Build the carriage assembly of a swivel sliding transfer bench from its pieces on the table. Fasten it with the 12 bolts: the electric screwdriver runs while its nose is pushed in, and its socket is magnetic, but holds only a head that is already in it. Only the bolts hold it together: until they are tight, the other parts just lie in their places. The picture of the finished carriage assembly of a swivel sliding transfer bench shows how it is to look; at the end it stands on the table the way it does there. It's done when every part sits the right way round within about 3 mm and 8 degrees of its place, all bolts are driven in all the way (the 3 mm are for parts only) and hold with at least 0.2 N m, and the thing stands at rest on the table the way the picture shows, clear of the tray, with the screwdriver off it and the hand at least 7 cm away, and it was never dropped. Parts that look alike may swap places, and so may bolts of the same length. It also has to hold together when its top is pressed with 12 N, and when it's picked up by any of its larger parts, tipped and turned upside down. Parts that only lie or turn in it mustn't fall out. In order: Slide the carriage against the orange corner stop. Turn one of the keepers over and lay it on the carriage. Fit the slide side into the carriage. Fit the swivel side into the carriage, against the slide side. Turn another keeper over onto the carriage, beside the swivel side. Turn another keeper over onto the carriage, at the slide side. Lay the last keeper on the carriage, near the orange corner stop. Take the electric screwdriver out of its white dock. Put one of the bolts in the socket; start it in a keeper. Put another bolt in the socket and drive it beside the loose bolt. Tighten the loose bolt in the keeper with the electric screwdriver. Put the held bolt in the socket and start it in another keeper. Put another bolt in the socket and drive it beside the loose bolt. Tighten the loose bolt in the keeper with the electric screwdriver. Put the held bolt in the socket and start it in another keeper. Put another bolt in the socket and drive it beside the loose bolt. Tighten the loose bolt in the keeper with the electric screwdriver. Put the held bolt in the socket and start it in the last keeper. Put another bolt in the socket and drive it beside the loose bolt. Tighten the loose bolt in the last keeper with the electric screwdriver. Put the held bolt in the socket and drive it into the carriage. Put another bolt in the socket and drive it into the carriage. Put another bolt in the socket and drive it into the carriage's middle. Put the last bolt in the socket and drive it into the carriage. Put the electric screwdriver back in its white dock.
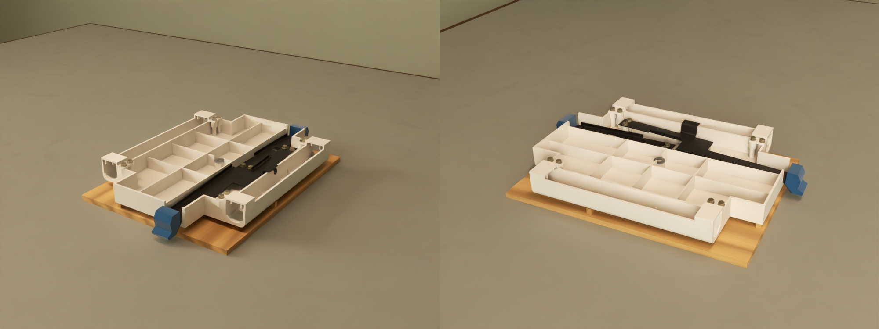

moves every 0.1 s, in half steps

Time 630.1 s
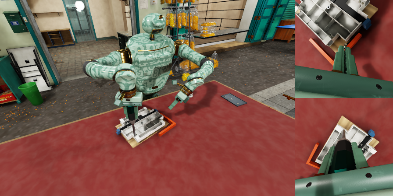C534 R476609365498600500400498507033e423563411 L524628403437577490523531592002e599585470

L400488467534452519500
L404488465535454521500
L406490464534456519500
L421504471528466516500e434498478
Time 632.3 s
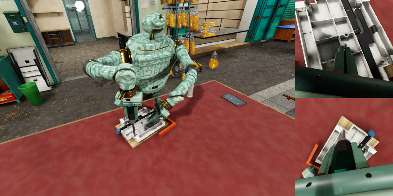C534 R476609365498600499400498507033e423563412 L495642393427567487480498598002e571594462

R500502500
R499498503
R499492503
R501488502
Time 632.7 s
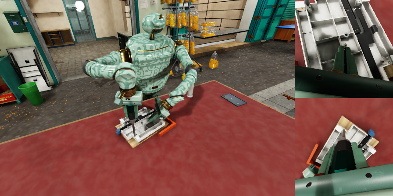C534 R476608365498600499400499507033e423562412 L495642393427567487480497598002e571594462

R501480502
R504480502
R506488503
R507496505
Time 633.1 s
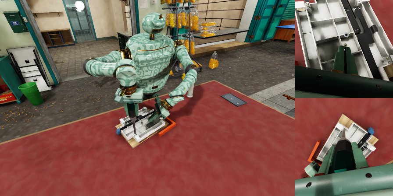C534 R477605366498600500400498507033e424561412 L495642393427567487481498598002e571594462

R507500505
R509502504
R506506503
R503508501
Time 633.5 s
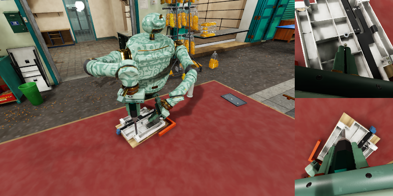C534 R478607367498600500400498507033e424561411 L495642393427567487481498598002e571594462

R499508498
R499508498
R497508499
R497512499
